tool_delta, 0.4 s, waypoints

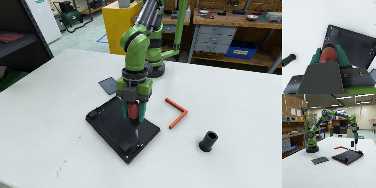R -31 349 271, -6 97 -24, -96 2 29, 41. Camera 542, -2 69 73, 100 2 0

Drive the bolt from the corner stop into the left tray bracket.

R498499509500500500490
